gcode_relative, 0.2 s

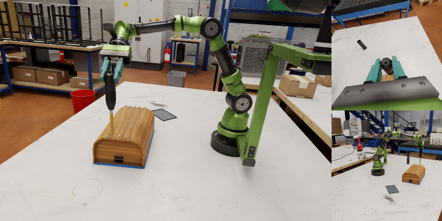R 443 255 322, -8 78 -62, 100 9 -1, 31. Camera 163 890 493, 14 -92 -37, -98 -18 7

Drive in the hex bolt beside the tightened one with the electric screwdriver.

G91 G1 X-2.5 Y-0.4 Z-2.3 A-0.2 B-0.2 C-0.1 S0.0
